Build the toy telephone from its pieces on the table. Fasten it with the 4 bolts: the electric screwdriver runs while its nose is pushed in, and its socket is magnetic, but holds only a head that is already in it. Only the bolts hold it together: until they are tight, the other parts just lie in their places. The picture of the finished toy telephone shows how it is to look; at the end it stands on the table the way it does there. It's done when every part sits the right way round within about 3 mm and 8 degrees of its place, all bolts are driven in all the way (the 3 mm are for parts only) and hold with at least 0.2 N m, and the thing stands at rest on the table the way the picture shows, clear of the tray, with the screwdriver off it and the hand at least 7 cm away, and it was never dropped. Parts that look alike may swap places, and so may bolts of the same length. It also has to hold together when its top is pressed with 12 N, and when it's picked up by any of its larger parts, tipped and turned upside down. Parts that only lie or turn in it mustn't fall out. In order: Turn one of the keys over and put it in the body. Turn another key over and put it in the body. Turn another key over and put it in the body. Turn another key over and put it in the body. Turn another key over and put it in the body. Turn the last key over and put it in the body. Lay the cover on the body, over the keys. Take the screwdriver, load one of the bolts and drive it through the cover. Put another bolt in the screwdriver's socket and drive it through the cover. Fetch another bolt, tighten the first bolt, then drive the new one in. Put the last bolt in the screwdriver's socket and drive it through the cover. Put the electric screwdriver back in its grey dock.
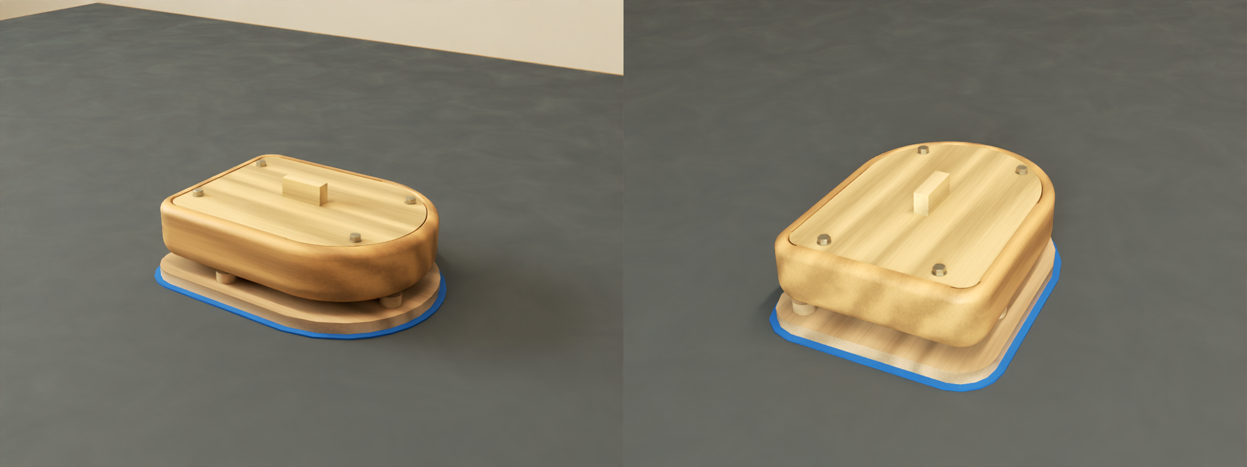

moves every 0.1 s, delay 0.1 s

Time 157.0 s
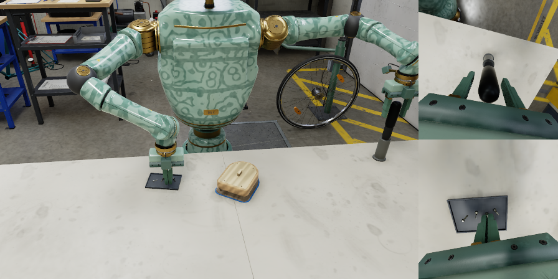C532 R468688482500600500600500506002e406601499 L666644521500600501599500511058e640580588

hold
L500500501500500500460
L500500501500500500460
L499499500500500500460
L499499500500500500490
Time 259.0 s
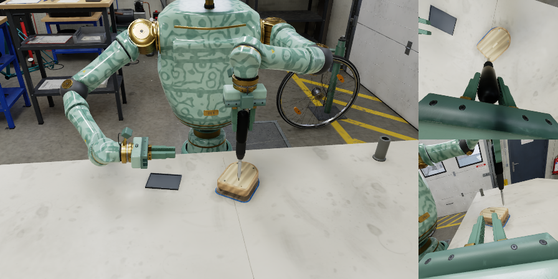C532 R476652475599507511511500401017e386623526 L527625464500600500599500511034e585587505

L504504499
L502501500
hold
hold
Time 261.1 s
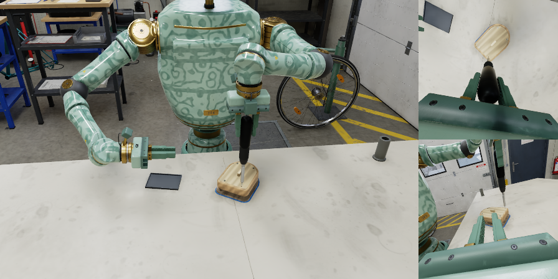C532 R477652476599507511511500401017e386623526 L529628463500600500599500511034e586590505

L500502502
L500501501
L500501501
L500502501
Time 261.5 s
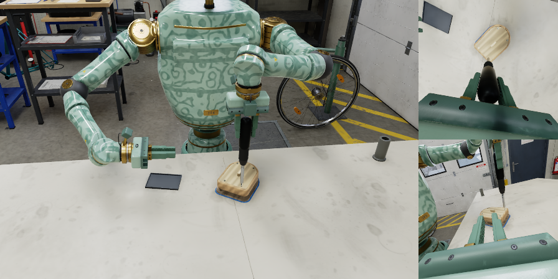C532 R477652476599507511511500401017e386623526 L529630464500600500599500511034e586591505

hold
L500500500
hold
hold
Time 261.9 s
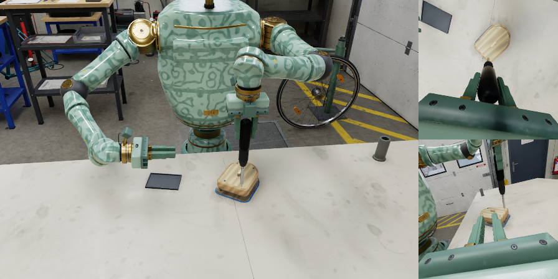C532 R477652476599507511511500401017e386623526 L529631464500600500599500511034e586592505

hold
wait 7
L500499501
L500500501
L500502500
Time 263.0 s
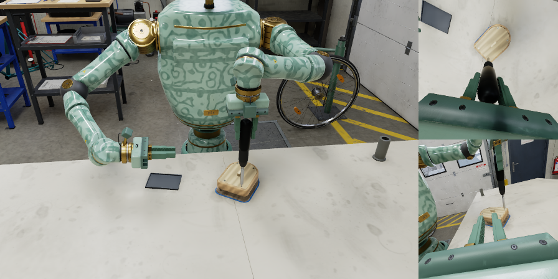C532 R477652476599507511511500401017e386623526 L529631464500600500599500511034e586592505

L500504500
L500504500
L500505500
L500506500
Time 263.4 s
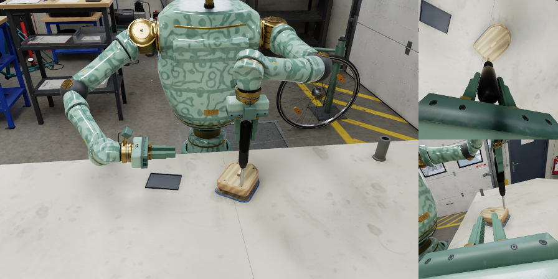C532 R477652476599507511511500401017e386623526 L529633464500600500599500511034e586593505

L500505501
hold
hold
hold
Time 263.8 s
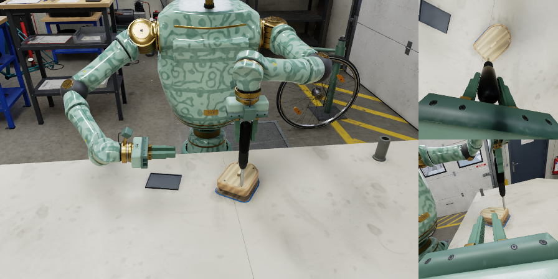C532 R477652476599507511511500401017e386623526 L529633464500600500599500511034e586593506

hold
L500504500
hold
hold
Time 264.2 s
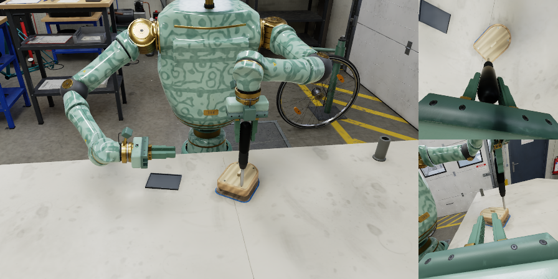C532 R477652476599507511512500401017e386623526 L529633464500600500599500511034e586594505

hold
hold
hold
L500504500
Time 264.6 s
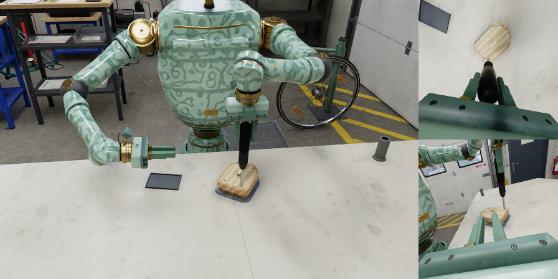C532 R477652476599507511511500401017e386623526 L529633464500600500599500511034e586594505

hold
L500504500
hold
L501504501
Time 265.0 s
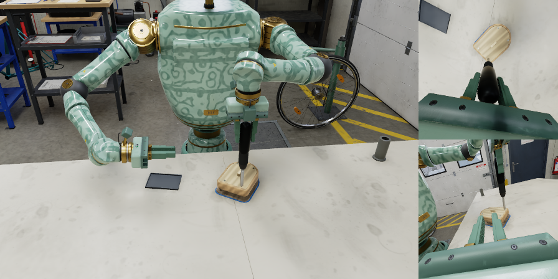C532 R477652476599507511511500401017e386623526 L529634464500600500599500511034e586594505

hold
L500504500
hold
L500504500
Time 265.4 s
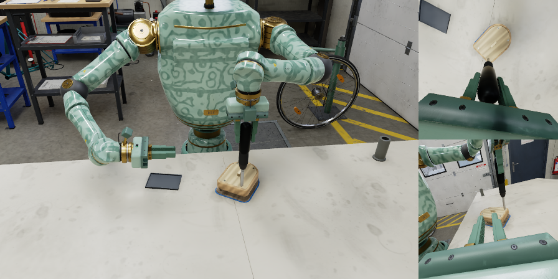C532 R477652476599507511511500401017e386623526 L529634464500600500599500511034e586594506

hold
hold
L500504501
hold
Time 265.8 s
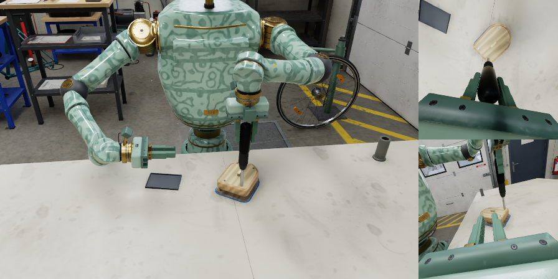C532 R477652476599507511511500401017e386623526 L529634464500600500599500511034e586594506

L500504500
L500504500
hold
hold
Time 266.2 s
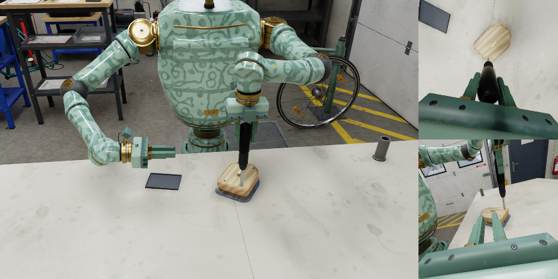C532 R477652476599507511511500401017e386623526 L529634464500600500599500511034e586594506

hold
L500504500
hold
L500504500
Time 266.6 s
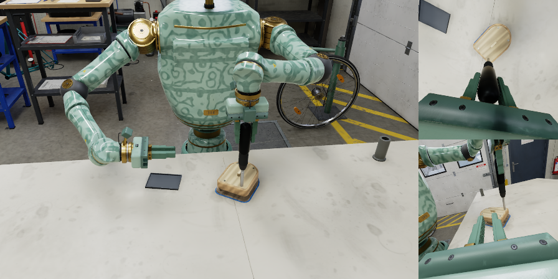C532 R477652476599507511511500401017e386623526 L529634464500600500599500511034e586594506

hold
hold
hold
hold
